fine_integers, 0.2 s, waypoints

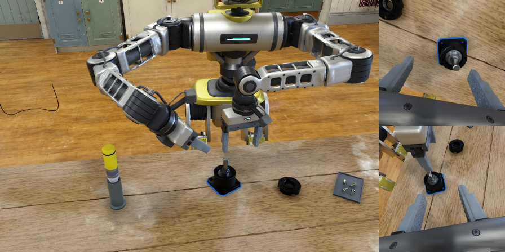R 480 -149 1008, -34 61 -72, 87 50 1, 52. L 381 -20 919, 0 0 -100, 27 -96 0, 88. Base. Camera 1177 -194 1535, -82 3 -57, 3 100 0
47972,-14861,100797,-12126,-21061,-5082,5197,38148,-1959,91893,-31119,-4272,3,8762,0,0,0

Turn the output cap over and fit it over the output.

47980,-14841,100794,-12121,-21087,-5071,5197,38669,1724,91493,-31317,-720,-21,8768,0,0,0
